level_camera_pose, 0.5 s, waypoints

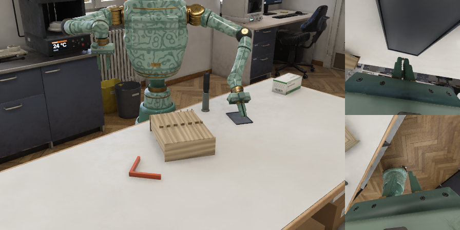R -354 542 1804, 0 100 0, -100 0 0, 32. L 375 790 1759, 17 68 -71, 97 2 24, 6. Base. Camera 834, 0 41 91, 100 0 0
R412636701500600500400500500032 L594698690517568429597502524006 B500500500

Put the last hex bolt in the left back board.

L577676686517568429577536553000
